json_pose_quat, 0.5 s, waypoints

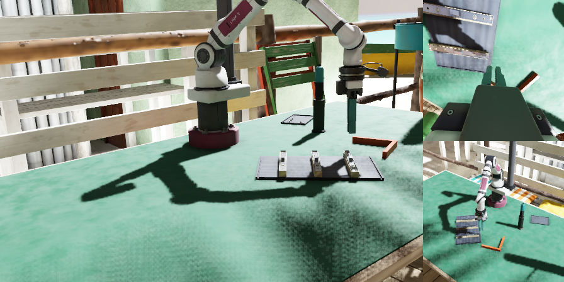R 424 166 86, 2 1 -100, -74 68 -1, 8. Camera 1165 -851 396, -78 56 -26, 60 80 -5
{"arm": {"position": [0.424, 0.166, 0.086], "rotation": [0.010, -0.403, 0.915, 0.001], "gripper": 0.008}}

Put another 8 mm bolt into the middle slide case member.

{"arm": {"position": [0.367, 0.260, 0.123], "rotation": [0.034, -0.799, 0.601, 0.003], "gripper": 0.011}}
